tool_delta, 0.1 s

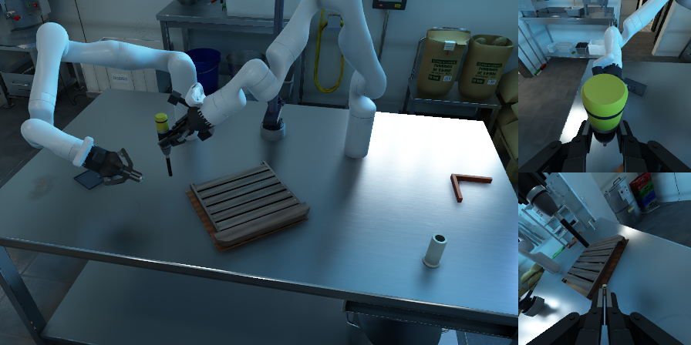R -378 782 996, 91 38 -17, -38 59 -71, 2. L -249 623 960, -81 58 8, 11 0 99, 31. Camera 914, 0 61 79, 100 0 0

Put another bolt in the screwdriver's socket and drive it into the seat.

R507499512504506483498 L501500499500500500469
